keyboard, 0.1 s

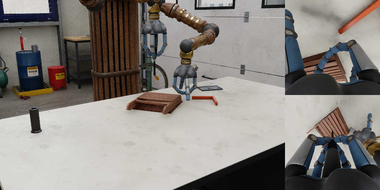R 61 216 1637, 0 100 0, 98 0 -20, 23, tips 0 -21 178, 21 -1 178, 0 21 179, -21 0 179. L 238 469 1699, -4 100 -2, 100 4 2, 0, tips 0 7 162, 138 0 164, 0 -7 162, -138 0 164. Base. Camera 1266, 0 27 96, 100 2 0

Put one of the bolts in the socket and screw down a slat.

R> x15 L> r11 k1 q7 j3
